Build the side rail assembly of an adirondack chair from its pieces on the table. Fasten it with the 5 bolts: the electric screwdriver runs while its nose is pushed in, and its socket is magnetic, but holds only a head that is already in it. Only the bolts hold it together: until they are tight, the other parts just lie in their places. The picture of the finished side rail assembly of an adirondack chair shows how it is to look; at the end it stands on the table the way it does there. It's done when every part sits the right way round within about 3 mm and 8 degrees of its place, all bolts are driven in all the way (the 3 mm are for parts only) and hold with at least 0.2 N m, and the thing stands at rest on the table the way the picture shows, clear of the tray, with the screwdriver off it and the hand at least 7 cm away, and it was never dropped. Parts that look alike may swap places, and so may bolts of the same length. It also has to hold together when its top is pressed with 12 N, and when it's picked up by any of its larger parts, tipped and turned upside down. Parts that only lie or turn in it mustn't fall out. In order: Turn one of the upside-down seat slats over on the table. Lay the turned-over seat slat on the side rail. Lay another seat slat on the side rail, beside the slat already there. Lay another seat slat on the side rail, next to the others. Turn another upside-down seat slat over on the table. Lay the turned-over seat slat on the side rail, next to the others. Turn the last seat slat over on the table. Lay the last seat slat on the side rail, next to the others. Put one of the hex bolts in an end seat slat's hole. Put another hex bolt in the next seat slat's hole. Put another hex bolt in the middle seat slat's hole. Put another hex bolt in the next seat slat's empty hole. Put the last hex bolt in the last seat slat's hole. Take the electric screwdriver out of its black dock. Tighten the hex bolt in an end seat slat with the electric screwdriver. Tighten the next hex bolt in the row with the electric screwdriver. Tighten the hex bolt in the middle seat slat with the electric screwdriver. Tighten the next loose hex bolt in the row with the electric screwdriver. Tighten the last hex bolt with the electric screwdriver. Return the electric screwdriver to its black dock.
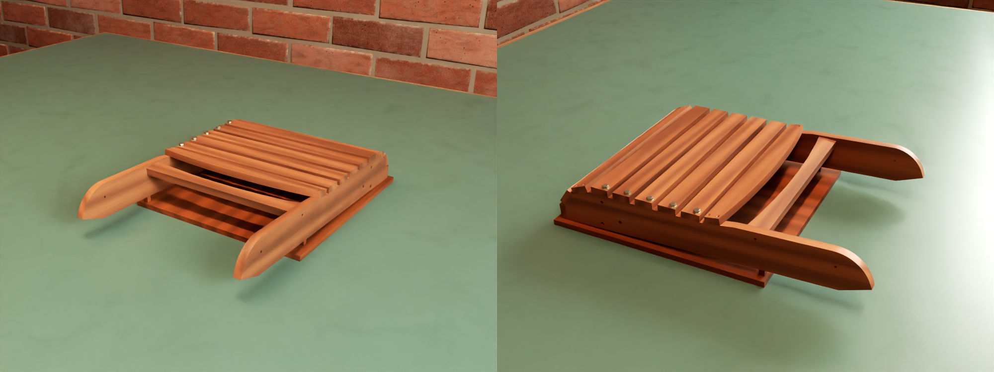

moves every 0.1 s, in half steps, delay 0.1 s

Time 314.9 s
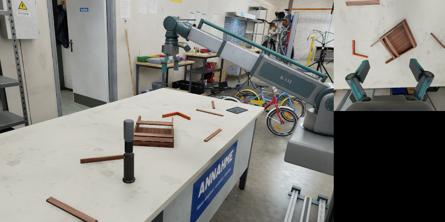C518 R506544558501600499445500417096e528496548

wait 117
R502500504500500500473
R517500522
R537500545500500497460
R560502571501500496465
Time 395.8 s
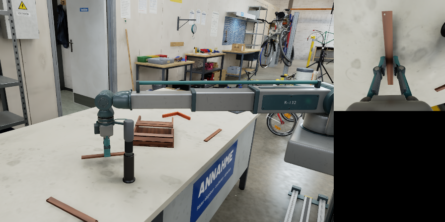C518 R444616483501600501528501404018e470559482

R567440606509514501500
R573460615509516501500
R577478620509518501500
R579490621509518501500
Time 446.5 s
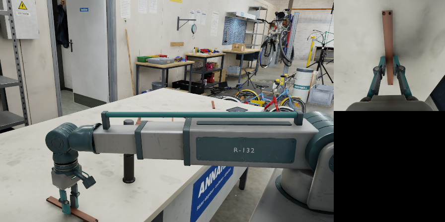C518 R433625403501600499453500412018e457566399

R500476500
R500498500
R500518500
R500522500
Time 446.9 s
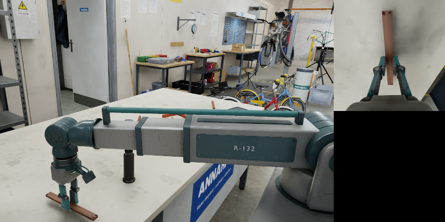C518 R433623403501600499453500412018e457565399

hold
hold
hold
hold
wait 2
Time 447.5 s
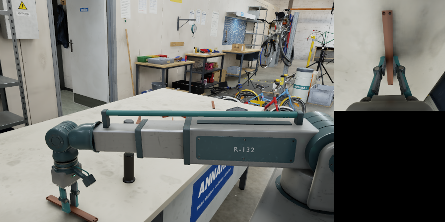C518 R433625403501600499453500412018e457566399

R500502500
R500504500
R500506500
R500506500
R500506500
R500506500
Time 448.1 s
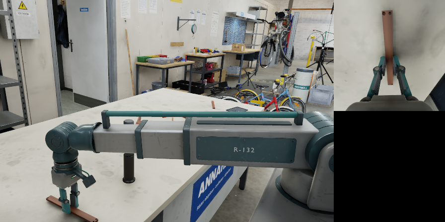C518 R433626403501600499453500412018e457567399

R500508500
R500508500
R500508500
R500506500
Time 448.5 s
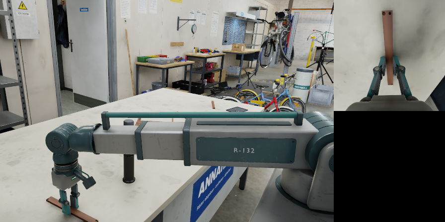C518 R433627403501600499453500412018e457568399

R500500500
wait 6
R500500500500500500514
R500500500500500500512
hold
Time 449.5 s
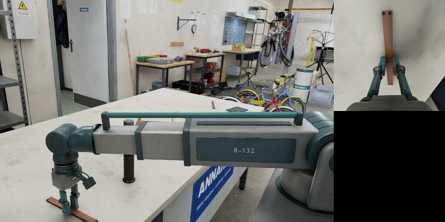C518 R433627403501600499453500412018e457568399

hold
hold
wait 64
R498492499
R497472500498500499500
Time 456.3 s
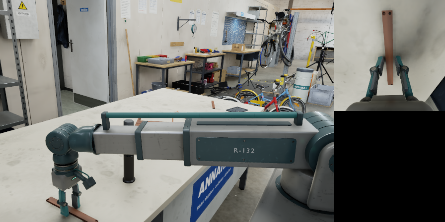C518 R433627403501600499453500412030e457568399

R484458508494500491500
R461454521489502478500
R437464534484502464500
R421478542479500456500
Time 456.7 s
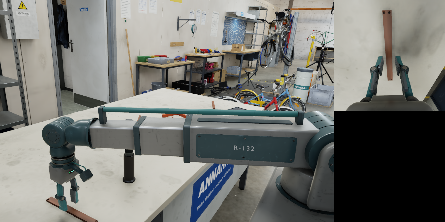C518 R429620405508600495452500412030e447562404

R421492542478500458500
R432502538481500465500
R452516527486500475500
R472528515
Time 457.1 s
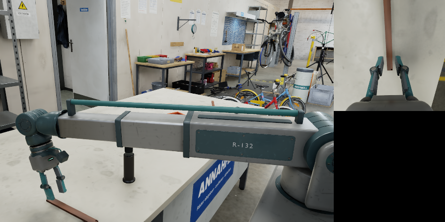C518 R417619412530594484452500412030e423565416

R488536506
R496532502
R499524502500500503500
R500516500
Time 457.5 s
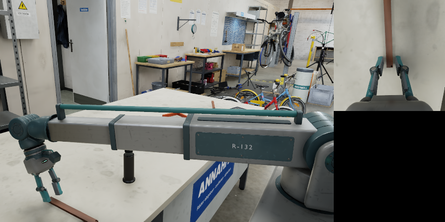C518 R415624413534592482452500412030e420569417

R500512500499500502497
hold
R500504500500500500493
hold
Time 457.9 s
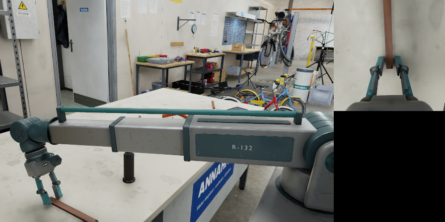C518 R415626413533593481452499412026e421571417

R500500500500500500487
hold
R500500500500500500500
hold
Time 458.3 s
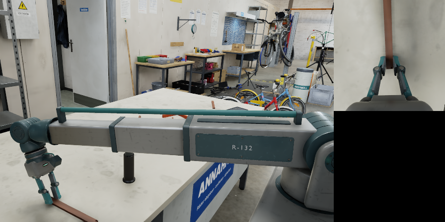C518 R415626413533593481452499412018e421571417

hold
hold
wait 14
R500490500
R500474500500500497500
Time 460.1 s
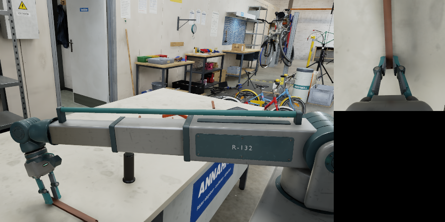C518 R415626413533593482452499412017e421571417

R497448508503502502500
R493422520508504510500
R493406534512506521500
R494404543517508531500
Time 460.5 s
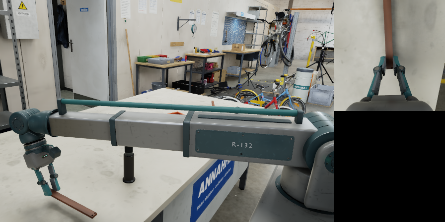C518 R414617415530594484451500413017e421565418

R495410548521510537500
R495416548524512539500
R498422545524512539500
R502426543526512540500
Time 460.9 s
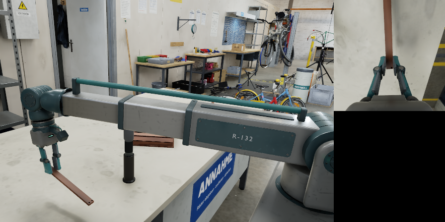C518 R413601423507600495445500416017e434546419

R507430539527512538500
R511436537528512540500
R513438534528512540500
R515444530528512540500
